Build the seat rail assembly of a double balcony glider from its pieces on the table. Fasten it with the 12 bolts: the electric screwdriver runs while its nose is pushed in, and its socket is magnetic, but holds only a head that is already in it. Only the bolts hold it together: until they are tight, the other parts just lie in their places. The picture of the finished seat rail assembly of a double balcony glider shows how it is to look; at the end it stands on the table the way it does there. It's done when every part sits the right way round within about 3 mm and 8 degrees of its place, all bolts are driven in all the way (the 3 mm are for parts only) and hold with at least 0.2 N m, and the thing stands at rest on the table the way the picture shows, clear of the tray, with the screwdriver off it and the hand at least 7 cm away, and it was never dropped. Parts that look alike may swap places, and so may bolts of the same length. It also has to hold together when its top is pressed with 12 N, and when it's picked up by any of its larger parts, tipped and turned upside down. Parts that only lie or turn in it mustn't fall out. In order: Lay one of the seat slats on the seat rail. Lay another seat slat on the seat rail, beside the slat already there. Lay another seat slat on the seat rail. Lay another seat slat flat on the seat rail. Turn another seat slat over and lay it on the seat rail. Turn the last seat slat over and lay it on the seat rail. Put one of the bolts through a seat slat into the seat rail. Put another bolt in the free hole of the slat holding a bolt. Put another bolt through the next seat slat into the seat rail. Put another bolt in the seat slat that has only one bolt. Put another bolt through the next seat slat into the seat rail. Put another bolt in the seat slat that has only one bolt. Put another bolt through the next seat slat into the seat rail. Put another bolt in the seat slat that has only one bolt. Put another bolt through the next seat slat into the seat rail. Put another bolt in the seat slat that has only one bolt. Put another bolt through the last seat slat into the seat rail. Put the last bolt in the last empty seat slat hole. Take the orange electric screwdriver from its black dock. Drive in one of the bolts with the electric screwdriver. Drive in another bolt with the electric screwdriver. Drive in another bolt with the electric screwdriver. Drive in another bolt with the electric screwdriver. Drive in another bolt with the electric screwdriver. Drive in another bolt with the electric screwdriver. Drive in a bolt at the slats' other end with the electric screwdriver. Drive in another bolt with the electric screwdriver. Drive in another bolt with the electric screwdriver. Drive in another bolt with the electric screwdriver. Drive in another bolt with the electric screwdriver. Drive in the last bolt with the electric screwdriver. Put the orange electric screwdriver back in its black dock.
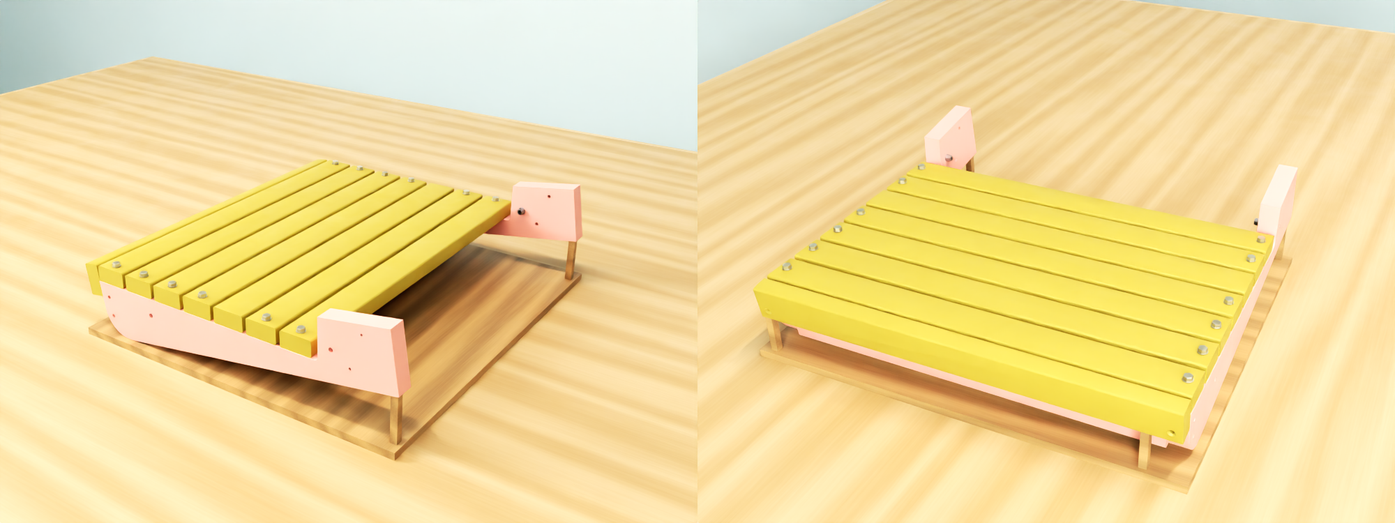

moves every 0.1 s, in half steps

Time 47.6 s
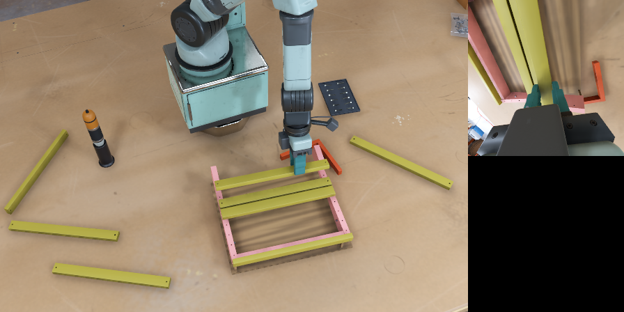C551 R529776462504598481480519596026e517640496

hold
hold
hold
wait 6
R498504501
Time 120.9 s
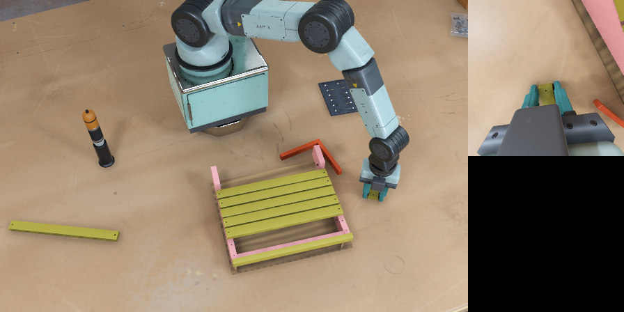C551 R582801456500600501404499528038e542680490

hold
hold
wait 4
R500498500500500500503
R500486500
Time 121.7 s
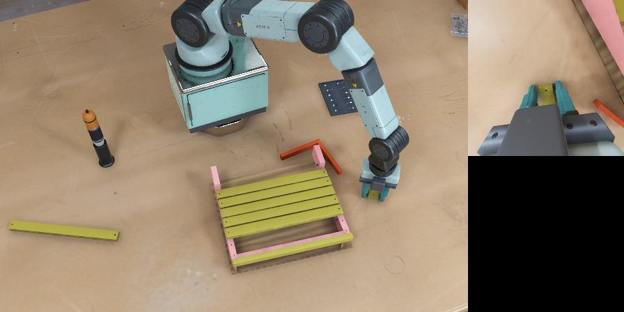C551 R582801455500600501404500528038e542680490

R503470500
R505462503500500500495
R506464511
R513468525
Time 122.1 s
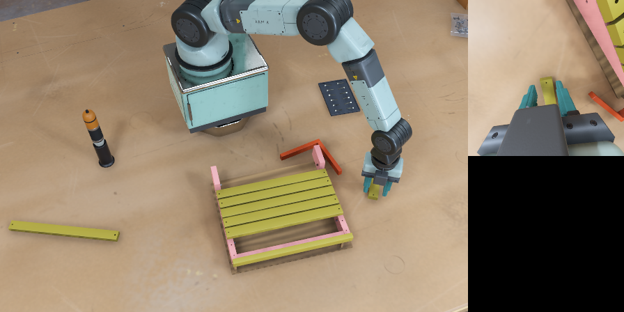C551 R582794456500600501404500528036e541675492

R522472542
R531480565
R533486581
R533490594
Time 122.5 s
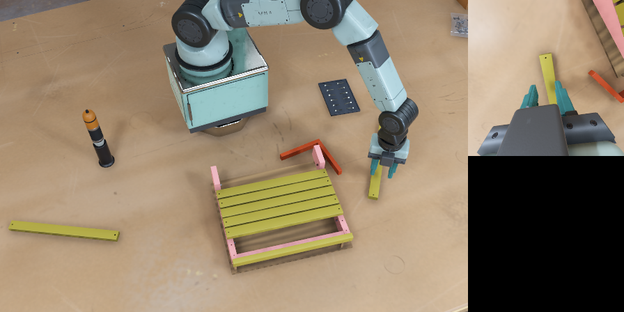C551 R588789469500600501404500528036e544670501

R532490595498500501500
R528494596
R521500592
R516504588
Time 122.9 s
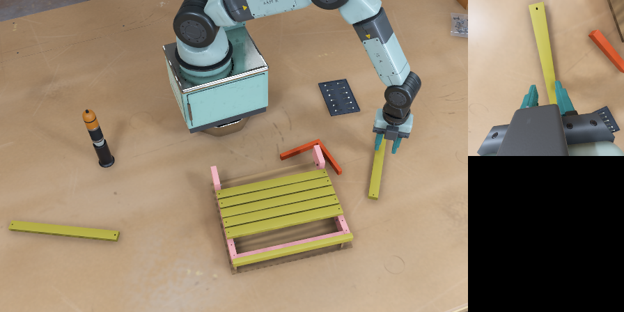C551 R594788489500600500404500528036e547667515

R513504582500498500500
R508504566
R506506555
R504508536
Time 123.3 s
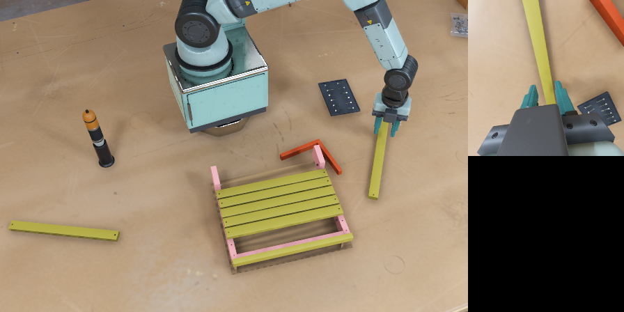C551 R596789504500600500404500527036e549667524

R503510523
hold
R501502504
hold
hold
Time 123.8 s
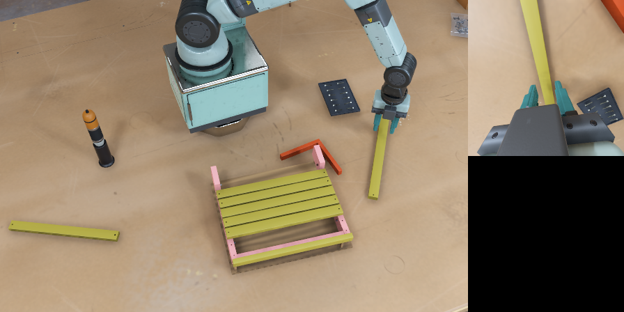C551 R596790507500600500404500527036e549668526

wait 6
R502510499
R500524497
R500534497500502500500
R500536497
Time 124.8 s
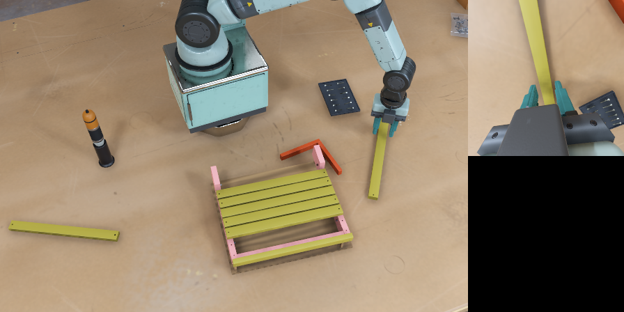C551 R596795507499600500404499527036e551671525

R502530499
R500522500
R502510499
R500504500500500500464
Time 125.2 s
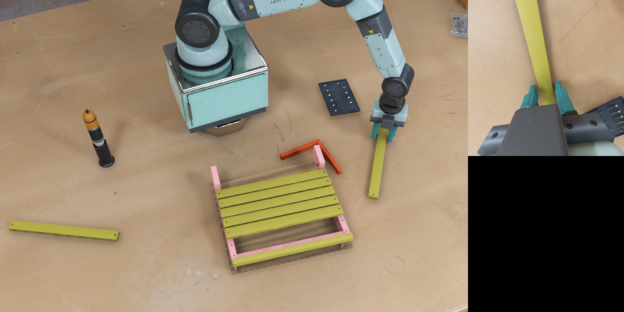C551 R596799507500600500404499528036e552675525

R500500500
hold
hold
hold
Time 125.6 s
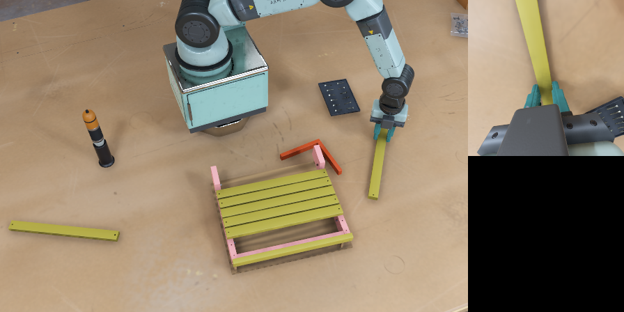C551 R596799507499600500404499528026e552675525

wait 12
R500494500
R499480498
R496462495
R494444487498504501500
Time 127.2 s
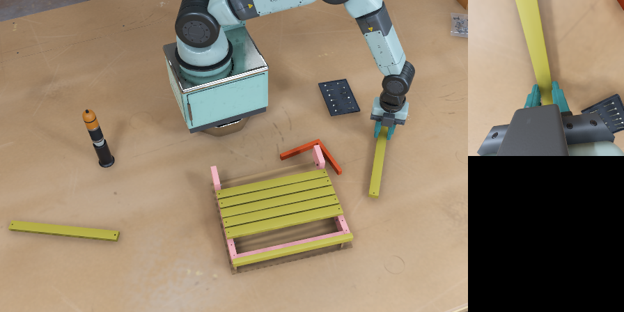C551 R596795507500600500404500528026e551671525

R491434474500510503500
R486438452503516503500
R478448430503522503500
R471460415501526504500
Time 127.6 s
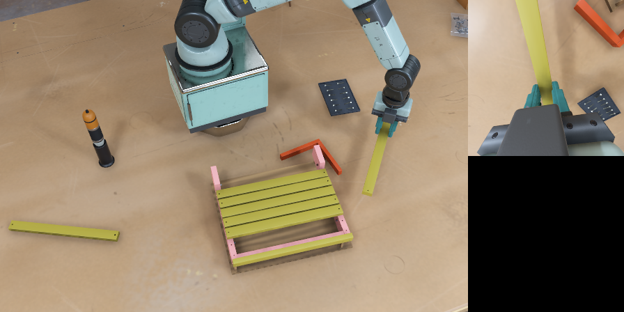C551 R593783497498600502408498538026e546663521

R467468406502528506500
R462474407504530505500
R457478406503530503500
R452482410503530503500
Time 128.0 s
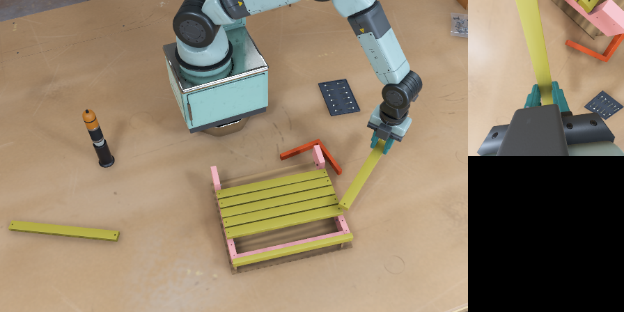C551 R585777477496600505418494557026e542661510

R446484410502530506500
R439486407502532506500
R439488413504530505500
R436492416504530505500
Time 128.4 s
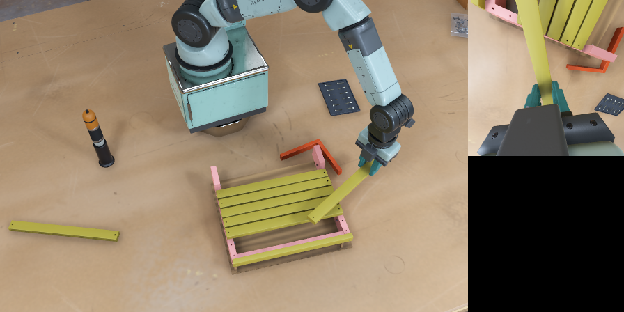C551 R573774458494599509434490574026e537661499

R434496420504530505500
R430500421504532505500
R425502425504532505500
R424506430503530503500
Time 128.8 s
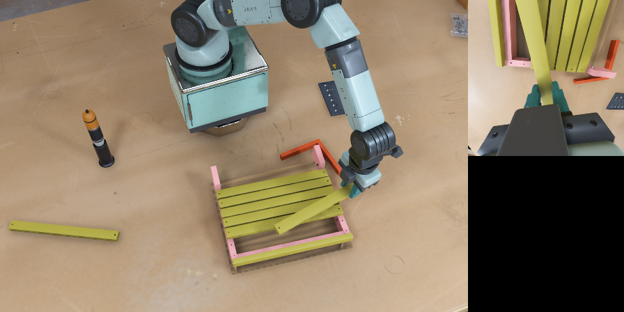C551 R559774441494599514453485587026e532663487

R421510433503530503500
R426512442505528503500
R435514452505524503500
R448518465503518503500
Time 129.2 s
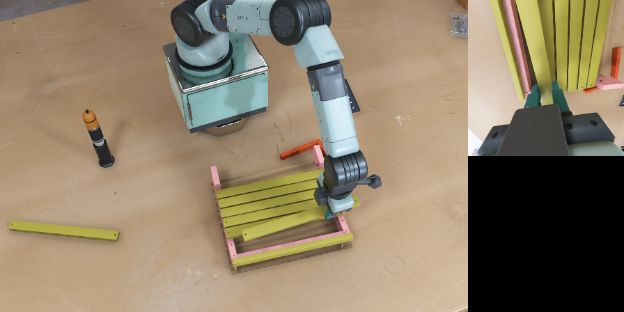C551 R543776428495598518472481594026e525667477

R461520478501514502500
R473518486501510502500
R485512491
R495506497498502501500
